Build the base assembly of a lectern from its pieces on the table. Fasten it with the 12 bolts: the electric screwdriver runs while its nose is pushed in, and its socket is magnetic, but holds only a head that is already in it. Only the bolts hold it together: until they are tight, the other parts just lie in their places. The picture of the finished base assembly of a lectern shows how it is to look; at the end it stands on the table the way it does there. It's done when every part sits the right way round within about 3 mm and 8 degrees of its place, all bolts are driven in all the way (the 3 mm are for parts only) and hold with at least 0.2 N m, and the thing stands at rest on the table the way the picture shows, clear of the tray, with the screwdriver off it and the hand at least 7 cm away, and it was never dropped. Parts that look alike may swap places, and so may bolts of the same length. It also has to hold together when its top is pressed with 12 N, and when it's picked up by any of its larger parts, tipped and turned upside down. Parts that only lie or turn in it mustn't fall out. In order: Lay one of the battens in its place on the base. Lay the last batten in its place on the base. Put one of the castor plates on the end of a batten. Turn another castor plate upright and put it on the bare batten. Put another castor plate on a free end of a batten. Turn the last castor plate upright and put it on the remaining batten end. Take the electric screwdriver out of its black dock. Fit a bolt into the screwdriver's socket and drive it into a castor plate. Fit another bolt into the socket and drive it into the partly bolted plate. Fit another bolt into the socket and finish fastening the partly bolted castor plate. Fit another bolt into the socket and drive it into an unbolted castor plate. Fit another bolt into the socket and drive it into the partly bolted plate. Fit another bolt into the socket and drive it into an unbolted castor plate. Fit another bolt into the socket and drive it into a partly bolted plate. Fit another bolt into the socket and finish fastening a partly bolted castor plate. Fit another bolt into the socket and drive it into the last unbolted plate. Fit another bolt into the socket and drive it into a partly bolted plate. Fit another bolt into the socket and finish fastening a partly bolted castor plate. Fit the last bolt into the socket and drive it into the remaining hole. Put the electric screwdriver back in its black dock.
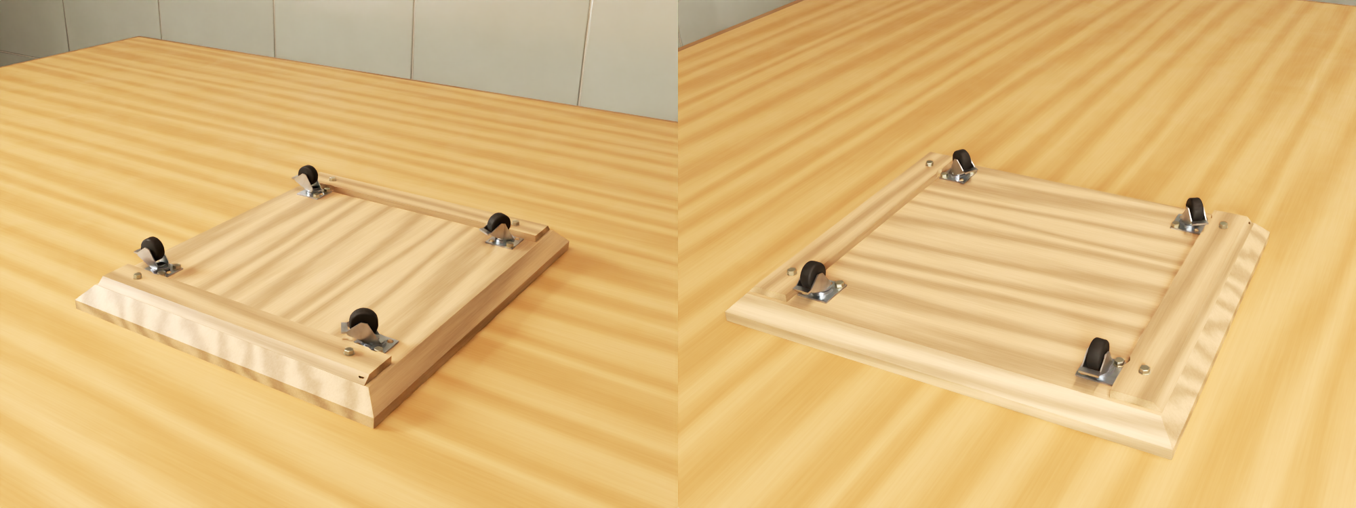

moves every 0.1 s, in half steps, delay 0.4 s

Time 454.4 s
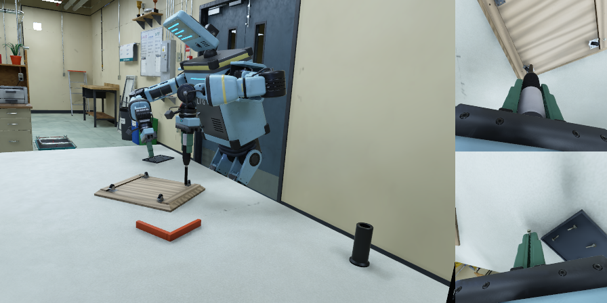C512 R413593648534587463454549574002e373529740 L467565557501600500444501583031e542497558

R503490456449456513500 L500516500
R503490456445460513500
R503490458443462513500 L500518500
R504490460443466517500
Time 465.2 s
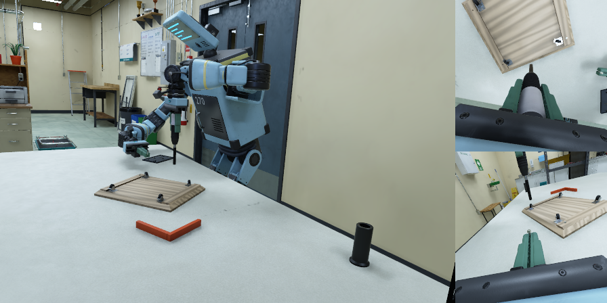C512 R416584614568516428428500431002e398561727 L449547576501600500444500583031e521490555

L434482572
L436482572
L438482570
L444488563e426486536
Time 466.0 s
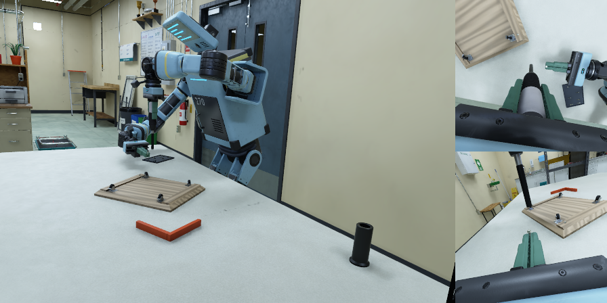C512 R416584614568516428428500431002e398561727 L420540607501600500444500583031e482483565

hold
hold
hold
hold
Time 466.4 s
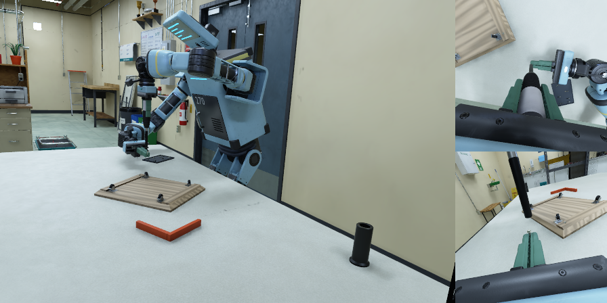C512 R416584614568516429428500431002e398560727 L414541614501600500444500583031e476483569

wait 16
L504502502
L510508505
L510514503
L506514500
L504512500
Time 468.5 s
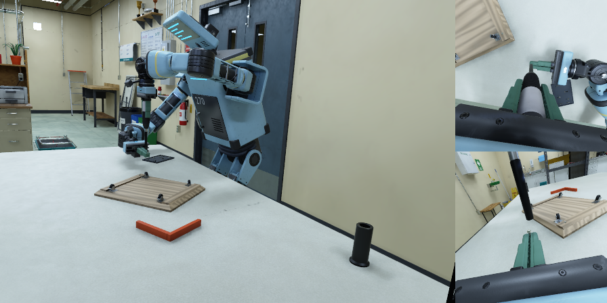C512 R416584614568516428428500431002e398560727 L414541614501600500444500583031e476483569

L502510500
L498510498
L498506496
L502504498
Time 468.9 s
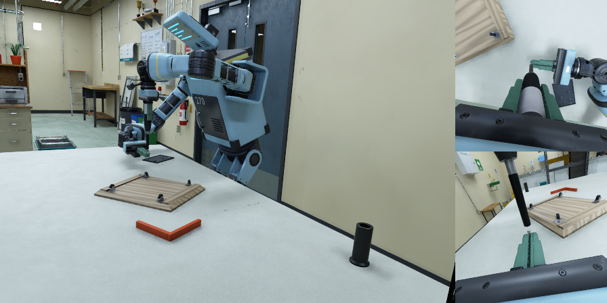C512 R416584614568516428428500431002e398560727 L416544615501600500444500583031e477485568

L508502500
L506502504
R500498500 L498500506
L494502504
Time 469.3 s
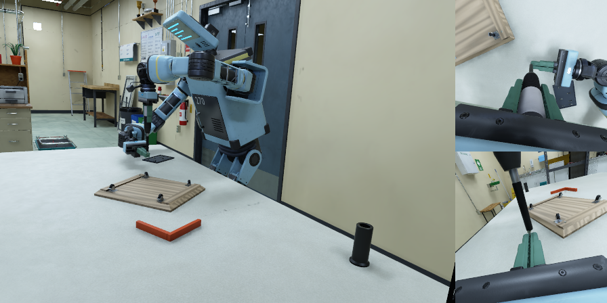C512 R416584614568516428428500431002e398560727 L416546614501600500444500583031e477486568

L492502498
L498502496
L502500496
L504500500
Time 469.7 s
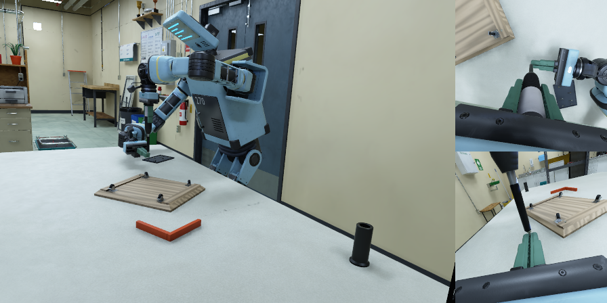C512 R416584614568517428427500431002e398560727 L416546615501600500444500583031e477486568

L502502502
L500508502
R500498500498500498500 L500516500
R500496500494500494500 L500516498
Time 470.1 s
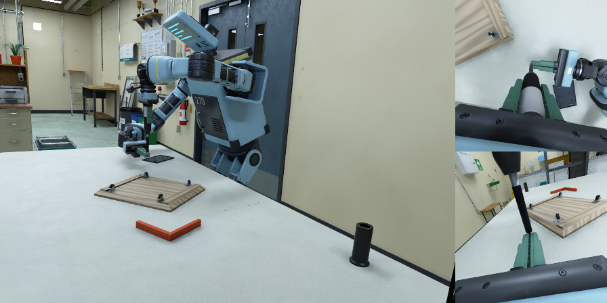C512 R416584614568517428427500431002e398560727 L416547614501600501444500583031e477486568

R500494498489500491500
R500492498487500489500
R502492498485498489500
R502494500489500491500 L500502500
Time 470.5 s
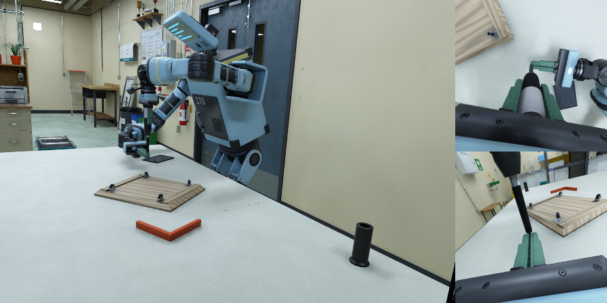C512 R416585614568515428427500431001e399561727 L416548615501600501444500583031e477487568

R502494500 L500498500
hold
hold
hold
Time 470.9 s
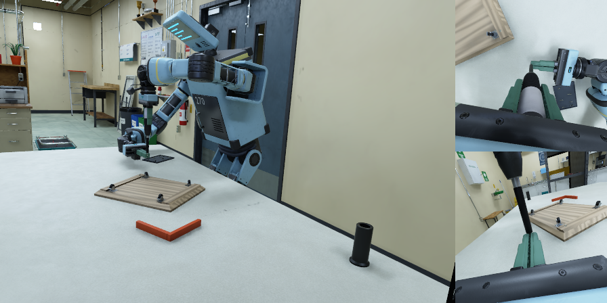C512 R416584614569504427427500431002e402563725 L416548614501600500444500583031e477487568

hold
L500502500
hold
hold
R500498500
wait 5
R500498500500498500514
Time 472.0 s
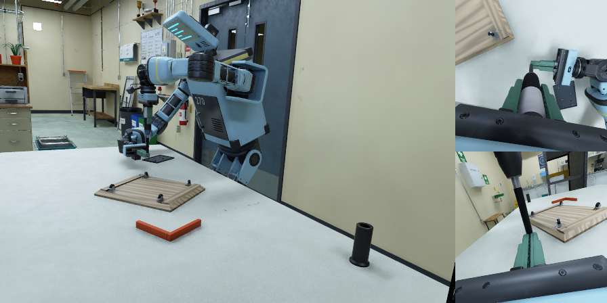C512 R416584614569504427427500431002e402563725 L416548614501600500444500583031e477487568

R500498500500498500510
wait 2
L500496500
L500490500
L500480500
L500472500
